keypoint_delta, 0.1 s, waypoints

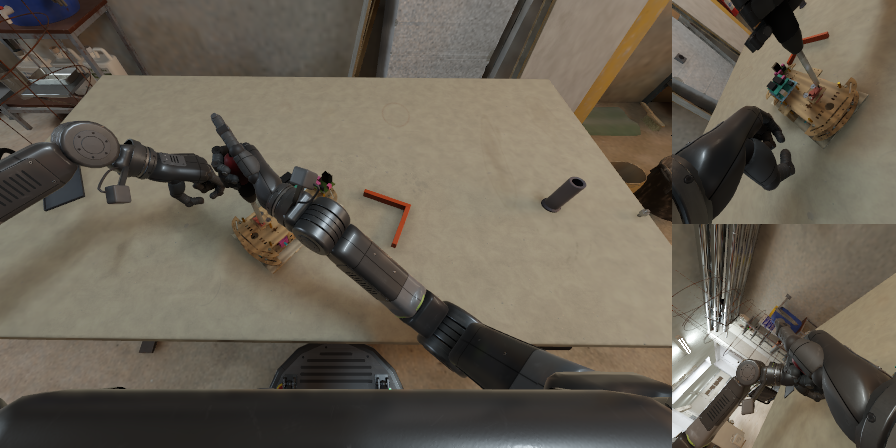R -221 308 300, -99 -9 -8, -7 -11 99, 0, tips 66 95 79, 22 33 71, 5 28 62, -11 27 62, -30 56 80. L -286 476 358, 1 100 0, -87 1 -49, 4, tips 18 -33 107, 18 -61 108, 6 -44 74, -10 -40 66, -21 -39 59. Base. Head 0 55. Camera 588, 0 85 53, 100 0 0

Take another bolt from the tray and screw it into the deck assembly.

R500501499500502502500502502t498501500i500501499m500501498r499502498l500501501 L500500501504500501496500497t500500500i501500500m500500500r500500500l500500500 B500499500 E497500
